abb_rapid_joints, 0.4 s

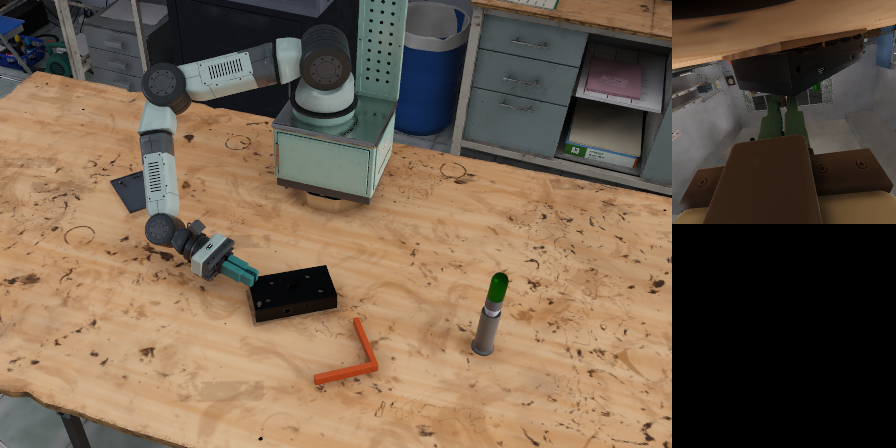R joints 69 96 50 92 10 54 47, 429 -51 69, 17 97 -16, -99 17 0, 8. Camera 1398 423 1161, -72 -21 -66, -30 95 3
MoveAbsJ [68.6,96.2,49.9,91.9,9.7,54.4,47.4], vmax, fine, tool0;
g_MoveTo 8.3;

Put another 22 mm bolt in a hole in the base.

MoveAbsJ [68.5,96.6,49.7,91.6,9.6,54.5,47.1], vmax, fine, tool0;
g_MoveTo 0.0;
